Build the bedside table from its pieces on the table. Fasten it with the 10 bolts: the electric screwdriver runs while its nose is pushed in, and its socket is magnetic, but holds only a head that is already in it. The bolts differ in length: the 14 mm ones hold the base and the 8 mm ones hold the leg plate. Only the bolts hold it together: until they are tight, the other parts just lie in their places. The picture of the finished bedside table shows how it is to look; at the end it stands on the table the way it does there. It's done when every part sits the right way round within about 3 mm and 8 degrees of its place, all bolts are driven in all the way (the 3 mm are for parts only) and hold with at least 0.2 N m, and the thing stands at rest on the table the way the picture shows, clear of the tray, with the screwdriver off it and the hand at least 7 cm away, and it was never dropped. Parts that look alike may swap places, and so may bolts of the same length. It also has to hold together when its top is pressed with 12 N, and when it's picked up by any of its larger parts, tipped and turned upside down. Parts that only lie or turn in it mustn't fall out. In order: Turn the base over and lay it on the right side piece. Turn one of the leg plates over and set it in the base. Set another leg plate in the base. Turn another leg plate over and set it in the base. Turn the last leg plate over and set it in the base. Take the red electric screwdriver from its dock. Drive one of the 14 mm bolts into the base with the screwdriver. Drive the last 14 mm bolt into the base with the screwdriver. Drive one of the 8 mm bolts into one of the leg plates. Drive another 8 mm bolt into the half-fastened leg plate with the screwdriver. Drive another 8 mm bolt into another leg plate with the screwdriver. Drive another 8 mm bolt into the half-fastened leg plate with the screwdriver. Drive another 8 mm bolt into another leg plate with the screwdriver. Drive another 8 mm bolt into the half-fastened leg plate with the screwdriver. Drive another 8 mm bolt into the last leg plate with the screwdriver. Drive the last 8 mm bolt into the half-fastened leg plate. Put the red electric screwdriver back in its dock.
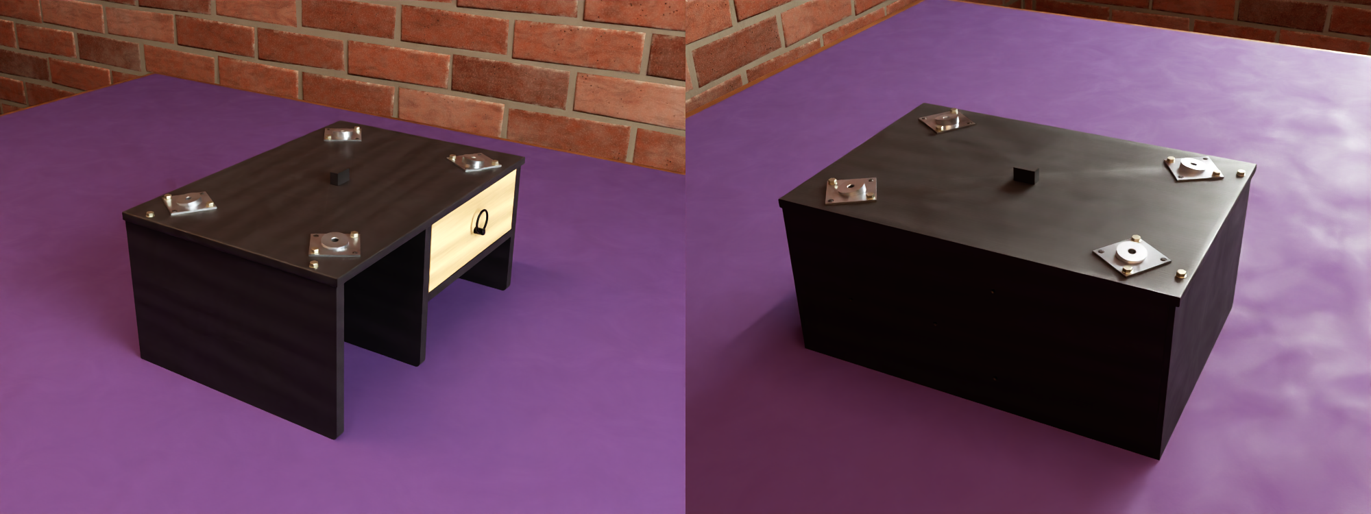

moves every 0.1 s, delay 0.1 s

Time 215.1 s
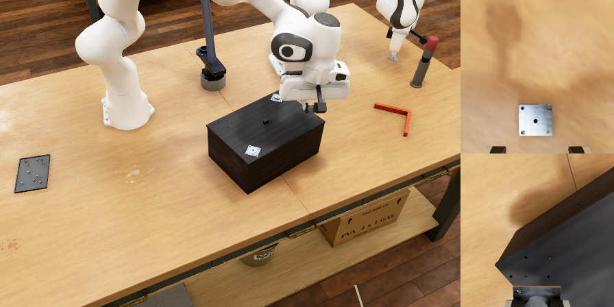C546 R561703497500600500400500494020e455603521 L676740640500600500453500412050e613596624

hold
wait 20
R500505500
R500521500
R499535500500499501500
R499531500
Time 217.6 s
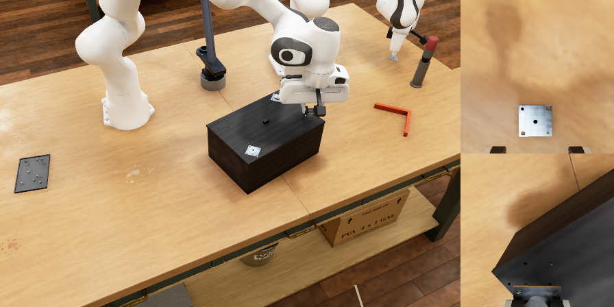C546 R561710497499600500400499494020e457605520 L676740639500600500452500412050e613597624

R500514500
hold
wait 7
R500501501
R500502501
hold
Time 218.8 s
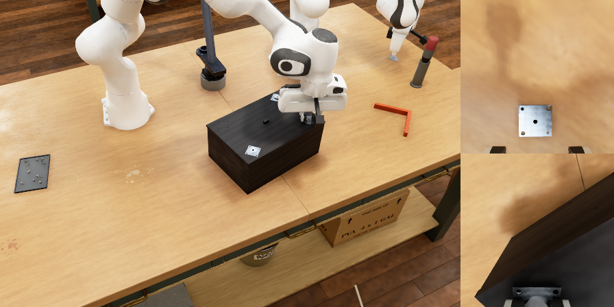C546 R561714497499600500400499494020e459607519 L676740639500600500452500412050e613597624

R500502500
hold
hold
R500501500500500500515
R500501500500500500508
hold
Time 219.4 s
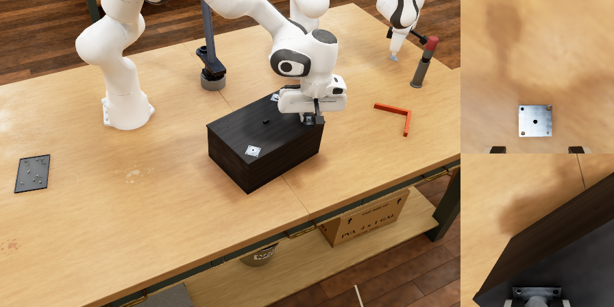C546 R561715497499600500400499494020e459607519 L676740639500600500452500412050e613597624

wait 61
R500499500
R499496500
R499491499500499499500
R499483499500499498500
R497478499502499495500
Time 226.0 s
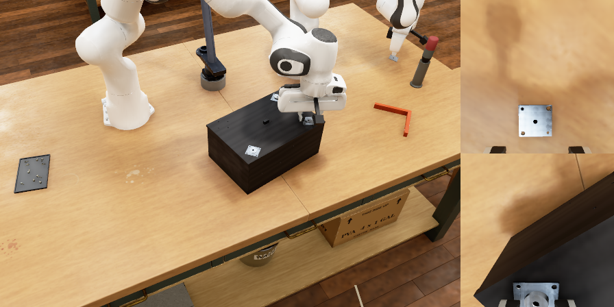C546 R561712496500600500400500493028e457605520 L676740639500600500452500412050e613597624

R492476499505498490500
R486479497507497486500
R485484497507496484500
R485488497507496484505
R486490496507496484500
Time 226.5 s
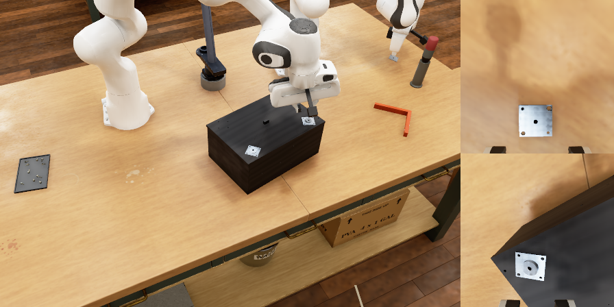C546 R556702496518598508402519489028e447598521 L676740640500600500452500412050e613597624

R486489496507496483500
R485489497506496483500
R485489497506496483497
R485490496506497484500
R484490496506497484500
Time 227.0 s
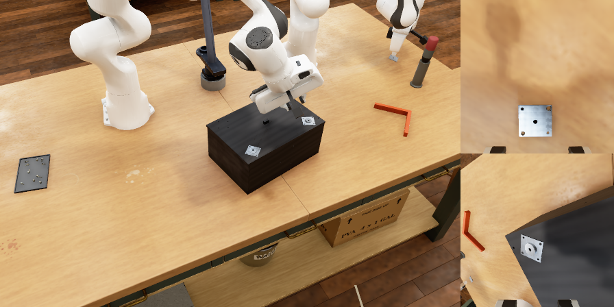C546 R548697494546586521414550486033e436592522 L676740639500600500452500412050e613597624

R485488497506497484500
R485488497506496483500
R485488496506496483500
R485488496505497483500
R485487497505497483500
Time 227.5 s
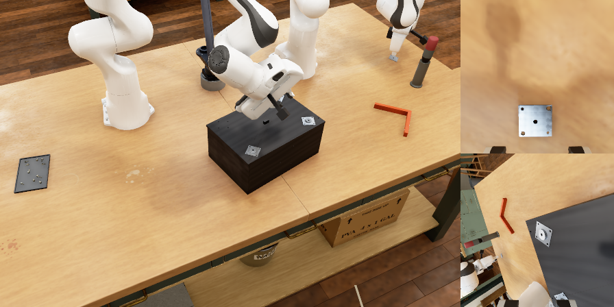C546 R539690492570563532437577488030e428588528 L676740639500600500452500412050e613597624

R484487497505497482500
R483488496506498482500
R484488496505498482500
R485488495505498482500
R485488496505497482500
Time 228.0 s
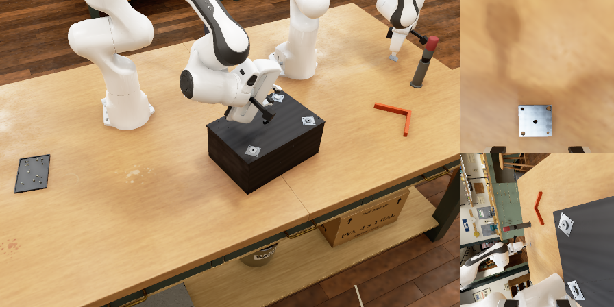C546 R532685490584538538462592492030e424587531 L676740639500600500452500412050e613597624

R484489496505498482500
R485489496505499483500
R486489497504499485500
R489491498503498488500
R493494499502499492500
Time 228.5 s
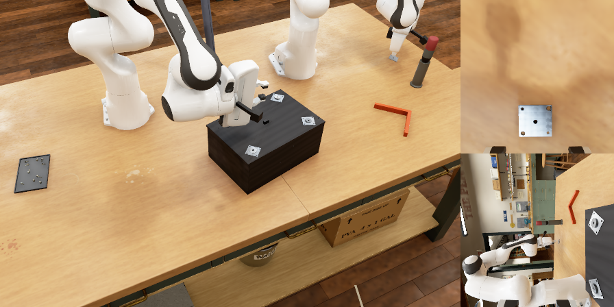C546 R524678488591506542494600498030e422587527 L676740639500600500452500412050e613597624

R496497500502499495500
hold
hold
hold
hold
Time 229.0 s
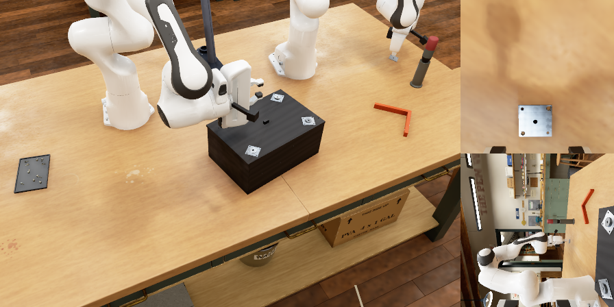C546 R522677488590500543500600500030e422587525 L676740639500600500452500412050e613597624

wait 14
L500503500
L501511500
L501522501
L501525501499499500500
L500517501
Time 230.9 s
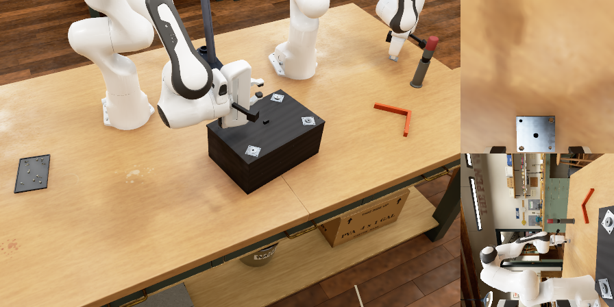C546 R522677488590500543500600500030e422587525 L677747640500600500453500412050e620601625

L501506501500500500500
L501500500
hold
hold
hold
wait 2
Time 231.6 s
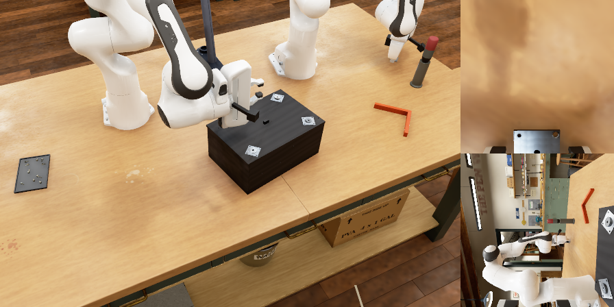C546 R522677488590500543500600500030e422587525 L677748640500600500453500412050e621602626

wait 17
L500501500
L500502500
L500502500
L500502500
hold
hold
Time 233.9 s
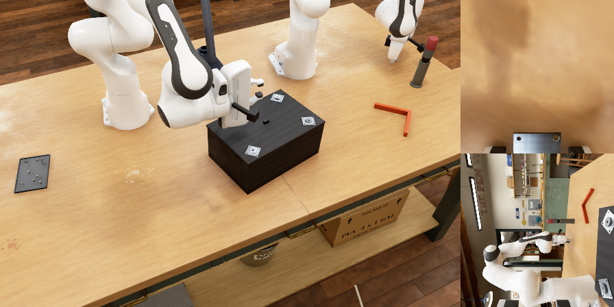C546 R522677488590500543500600500030e422587525 L677749640500600500453500412050e622603626

L500500500500500500492
hold
hold
L500500500500500500492
L500500500500500500492
L500500500500500500492
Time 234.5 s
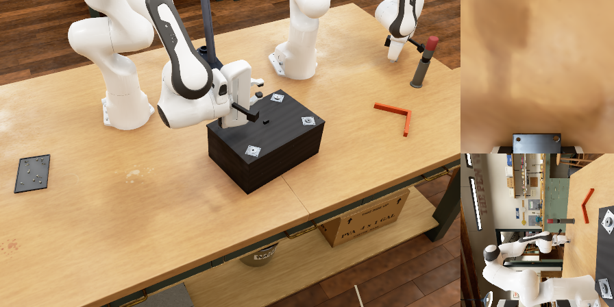C546 R522677488590500543500600500030e422587525 L677749640500600500453500412037e622603626

hold
hold
L500500500500500500492
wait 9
L500498500
L500495500
L500488500
L500481498
L499471494500499501500
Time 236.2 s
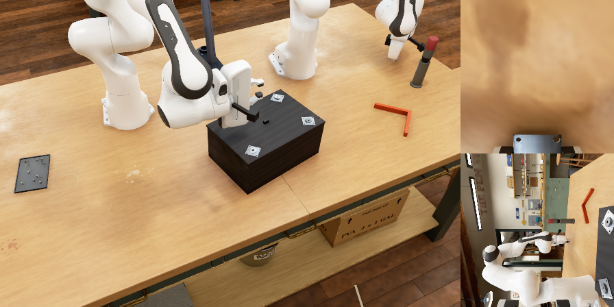C546 R522677488590500543500600500030e422587525 L677746640500600500453500412036e618600625

L496465490499498503500
L495458486498497504500
L493456481498496506500
L492453478498496507500
L490452477498496507500
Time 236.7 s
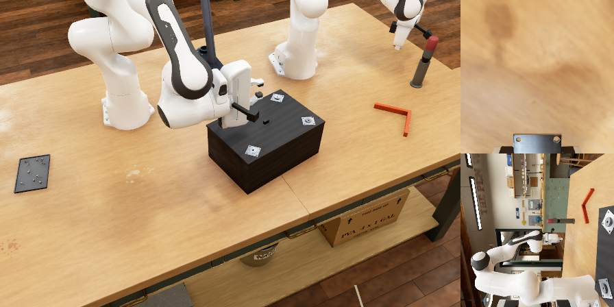C546 R522677488590500543500600500030e422587525 L675729634496600498457496410036e602591622

L490451475497496507500
L489453472497496508500
L489455469497495509500
L489456466497495509500
L490459463497495509500
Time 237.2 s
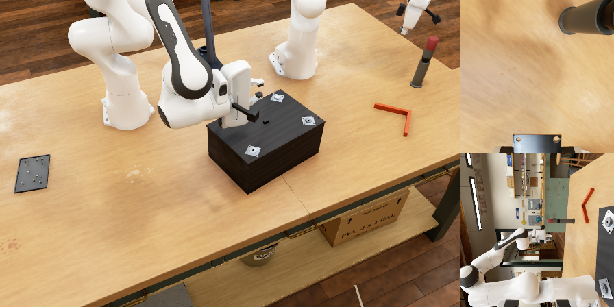C546 R522677488590500543500600500030e422587525 L668702619483598493466487407036e577585619

L490462460498495509500
L490467455498495510500
L489471451497495510500
L487476449497494510500
L484479449497494510500
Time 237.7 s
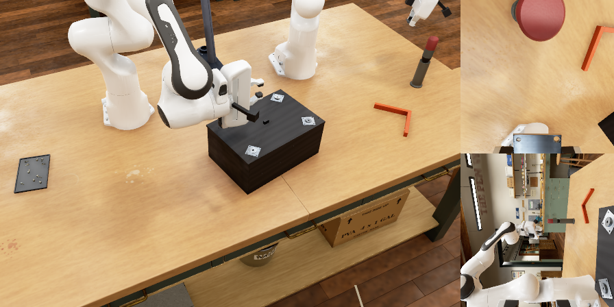C546 R522677488590500543500600500030e422587525 L663686599470595488477480405036e572584618

L480483449498495510500
L476486450498495510500
L473487452498495510500
L471489454498495509500e494500494
L469491455498496509500
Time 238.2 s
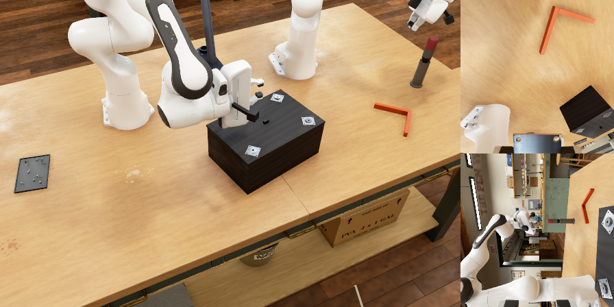C546 R522677488590500543500600500030e422587525 L651677571456588481492475404036e569585616

L467494456498496509500
L465496457499496509500
L462497458499496508500
L460498460499496509500
L459498462499496509500
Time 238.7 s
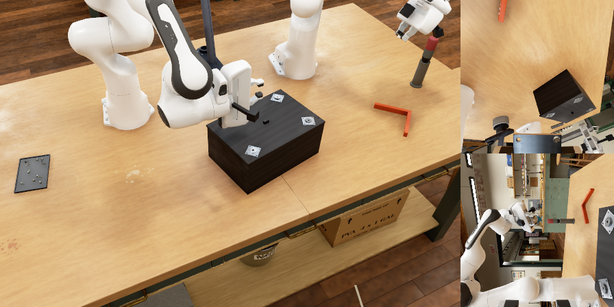C546 R522677488590500543500600500030e422587525 L633674549445580476502473404036e565585615

L457499465499496510500
L454499469499496509500
L452501472499495510500
L450502474499495510500e485502502
L449503476500496511500
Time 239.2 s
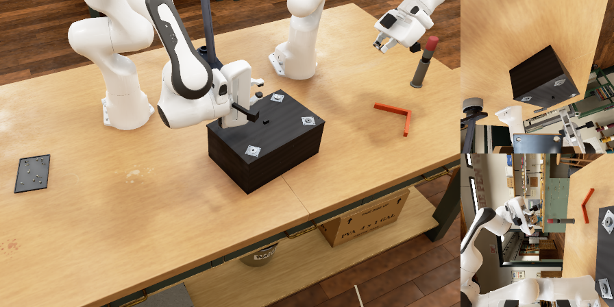C546 R522677488590500543500600500030e422587525 L612674534436571472513474404036e561585616

L448502478500496511500
L447503481500496511500
L446503484500496512500
L445503487500496514500
L445503490500495515500e489502506
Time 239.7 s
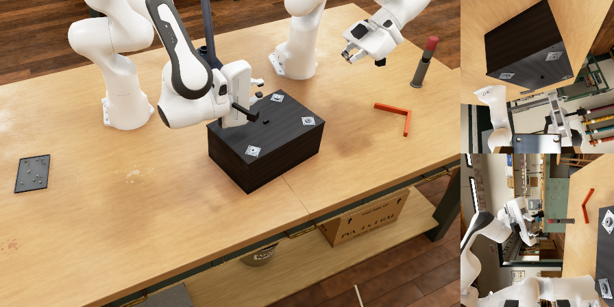C546 R522677488590500543500600500030e422587525 L585676523426558467524478406036e555586618

L446503488501495515500
L449502483502496516500
L452501476502497516500
L457501470501497515500
L460500466501497514500
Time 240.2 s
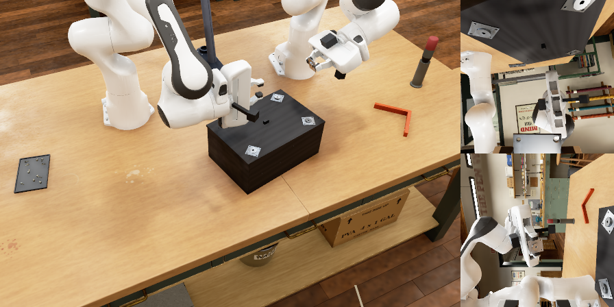C546 R522677488590500543500600500030e422587525 L556677513414536462536490407036e557586616

L462499464501497513500
L463499466501497511500
L465501471501498508500
L469502477501498506500
L473502482
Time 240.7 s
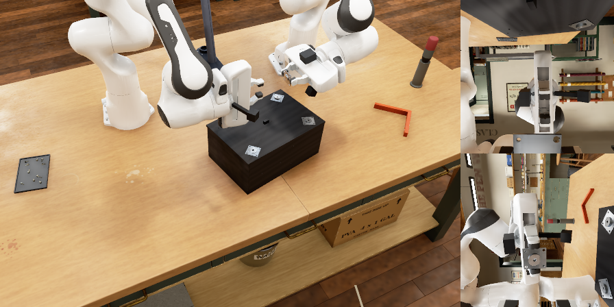C546 R522677488590500543500600500030e422587525 L537677497410520460540498408036e567586603

L480502487
L487502493
L494502496
hold
hold
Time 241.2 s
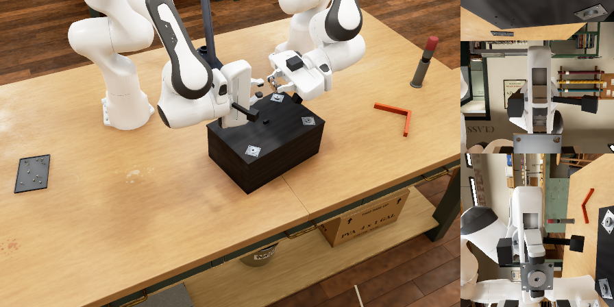C546 R522677488590500543500600500030e422587525 L529677492411518459541499409036e569587600

hold
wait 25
R505500502
R516500509500500499500
R523501514
R518501511500500499500
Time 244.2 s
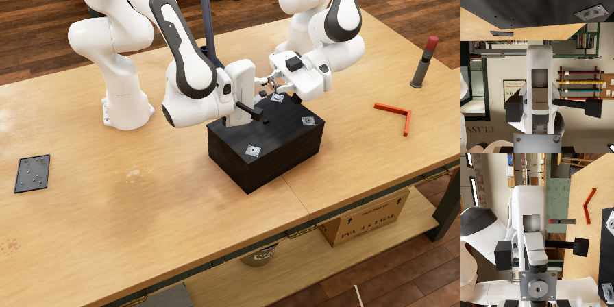C546 R528677491590499543501600500030e423588524 L529678492411518459542499409036e569587600

R507500504
hold
hold
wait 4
R500500500500500500493
hold
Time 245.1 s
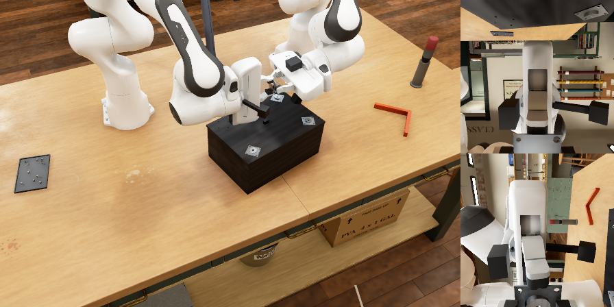C546 R530677492590499543501600500030e424588524 L529678492411518459542499409036e569587600

hold
R500500500500500500493
hold
R500500500500500500493
hold
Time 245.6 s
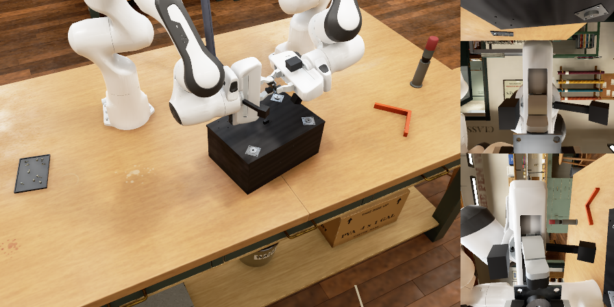C546 R530677492590499543502600500020e424588524 L529678492411518459542499409036e569587600

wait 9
L500500500500500501515
L500500500500500501513
L500500500500500500500
hold
hold
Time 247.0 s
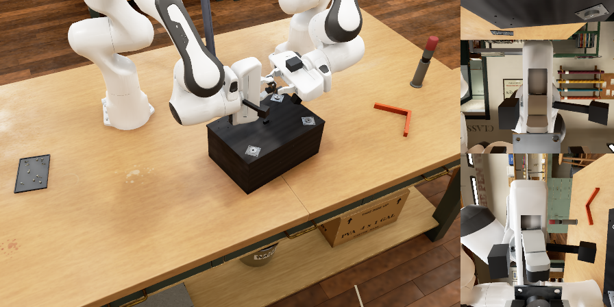C546 R530677492590499543501600500020e424588524 L529678492411518459542500409049e569587600

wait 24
L501500500
R497500498 L504499501
R493501497499500503500 L508498503
R488504497498500508500 L515497506
R486506498497500513500 L522497510500500499500
R486507499497500516500 L530498516499501496500
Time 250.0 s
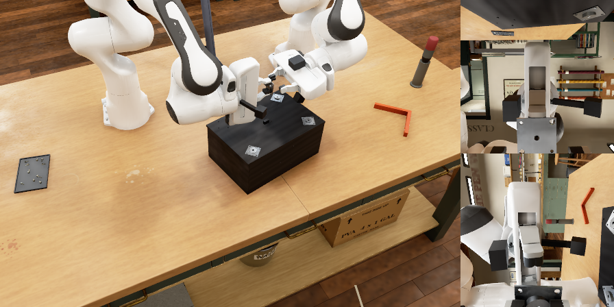C546 R527678492590504543496600499020e423587526 L532677494411518459541500409049e568586601

R487508501496501518500 L534498520498502494500
R488509502496501519500 L538499523497502491500e485499518
R488509502495501520500 L540501525496503488500
R487508501495501520500 L543503527496504486500
R487508502495502519500 L547504527496504484506
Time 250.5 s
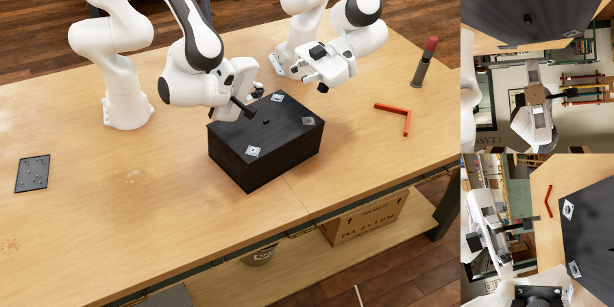C546 R519683492584538540462592492020e419585543 L552677506413530461538489408049e561585612

R486509501495503519500 L549505527495505483500
R486509501495503519500 L550505525495505483500
R487509501495502519500 L551505521496506483500
R488509501495503519500 L551505519497507483500
R488509501495503519500 L551505518497507483500e503500496
